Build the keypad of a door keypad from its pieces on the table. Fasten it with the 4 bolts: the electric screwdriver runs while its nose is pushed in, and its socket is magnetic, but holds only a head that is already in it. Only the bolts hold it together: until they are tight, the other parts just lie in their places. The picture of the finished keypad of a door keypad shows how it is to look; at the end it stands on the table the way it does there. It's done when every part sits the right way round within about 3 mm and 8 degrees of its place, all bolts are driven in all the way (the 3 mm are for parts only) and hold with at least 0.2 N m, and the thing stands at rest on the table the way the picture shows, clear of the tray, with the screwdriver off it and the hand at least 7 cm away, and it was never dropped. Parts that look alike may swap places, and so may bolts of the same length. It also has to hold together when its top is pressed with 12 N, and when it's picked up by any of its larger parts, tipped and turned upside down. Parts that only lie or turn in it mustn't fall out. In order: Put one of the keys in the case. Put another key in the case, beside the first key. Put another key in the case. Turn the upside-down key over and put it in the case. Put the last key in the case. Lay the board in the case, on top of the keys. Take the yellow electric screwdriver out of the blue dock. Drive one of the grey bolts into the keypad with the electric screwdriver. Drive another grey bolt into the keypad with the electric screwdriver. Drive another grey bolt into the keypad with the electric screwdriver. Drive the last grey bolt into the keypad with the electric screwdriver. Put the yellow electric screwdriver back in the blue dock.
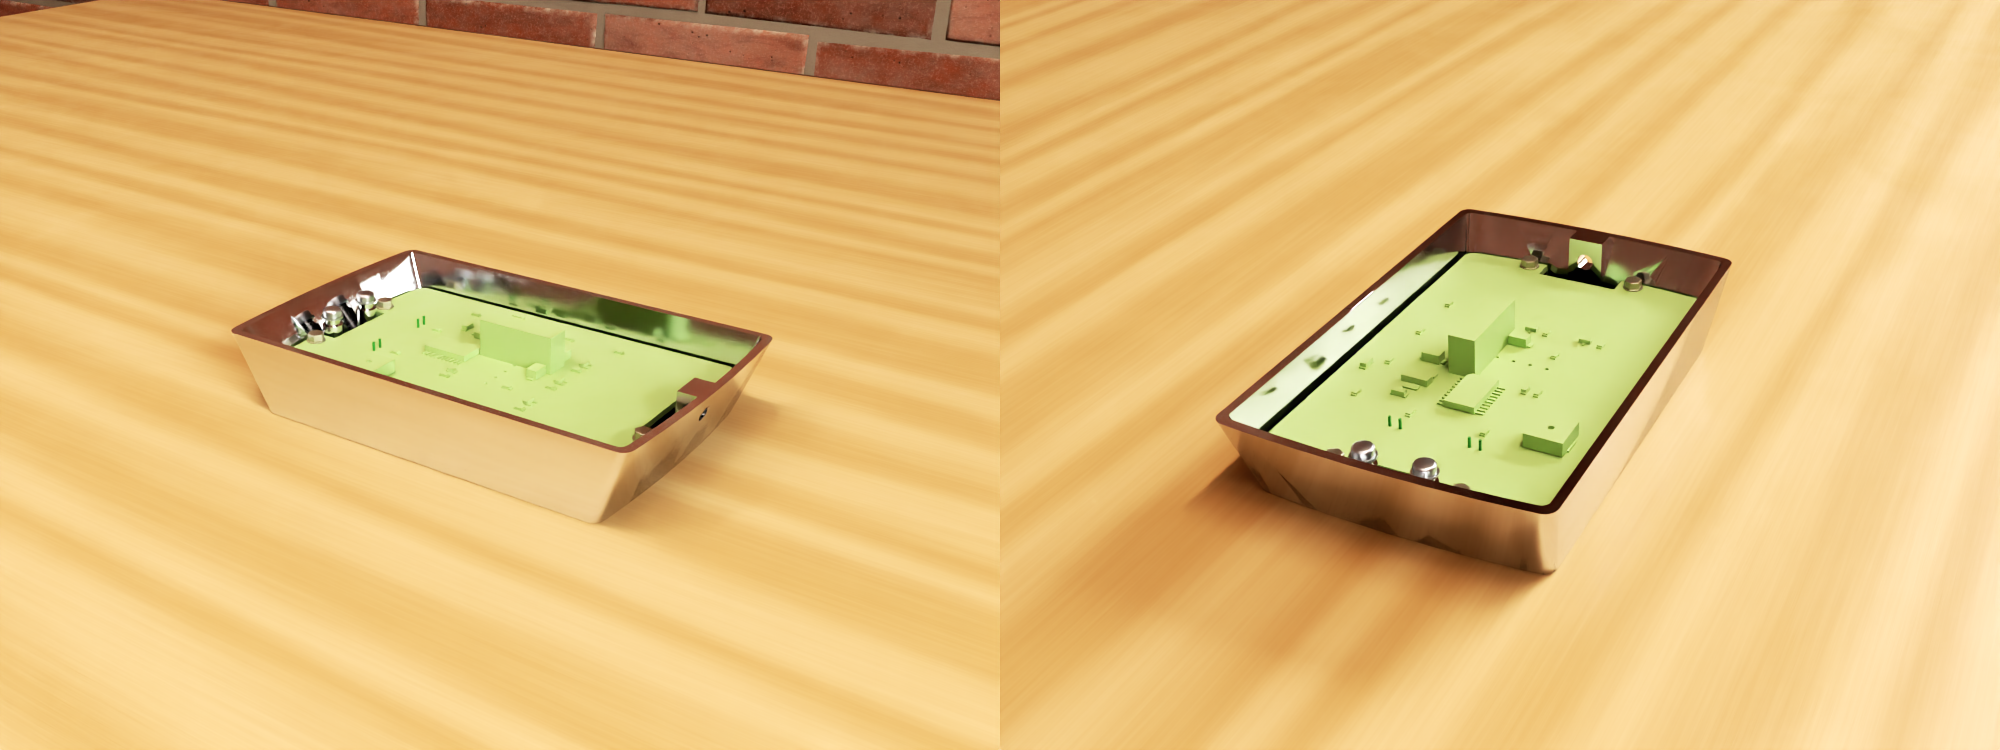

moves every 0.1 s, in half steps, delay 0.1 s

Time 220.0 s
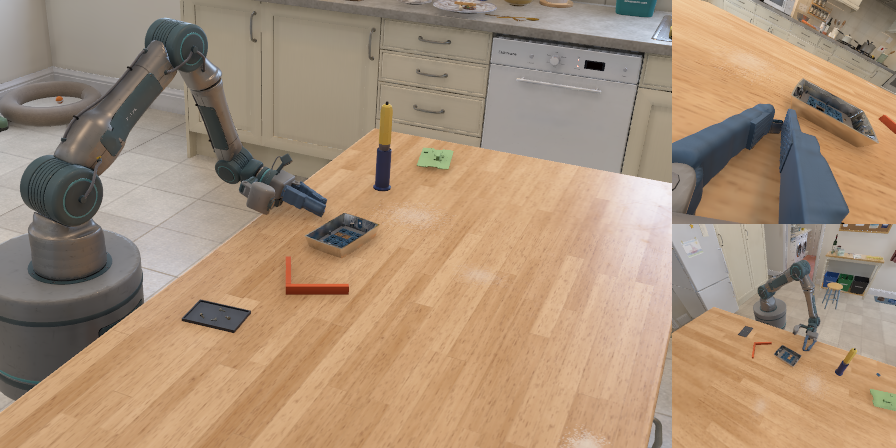C526 R499724721588529463465490407014e415620710

R424498505
R429496505
R430492503
R428486502
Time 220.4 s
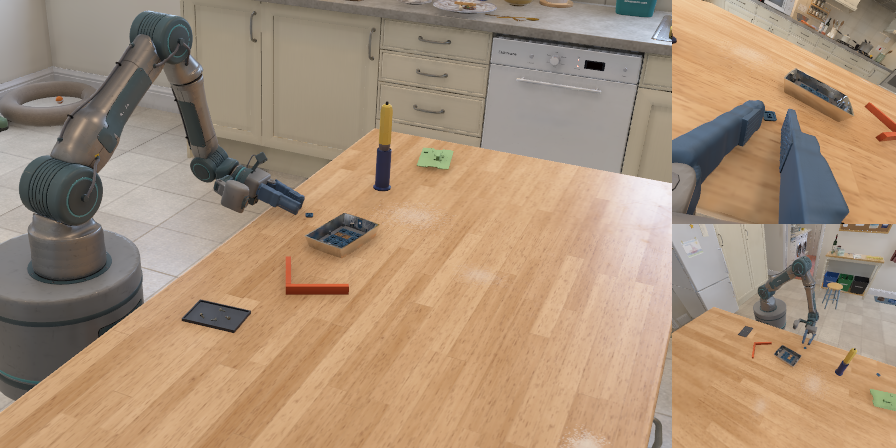C526 R483724722589529464465490407026e406617713

R427480504
R430478503
R450484502
R477492500
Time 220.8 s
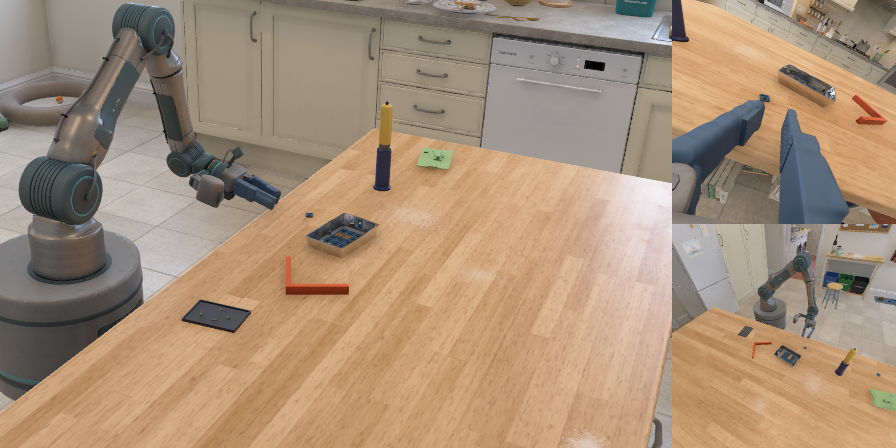C526 R469721722589529464465490407026e397613715

R494498499500502500500
hold
hold
hold
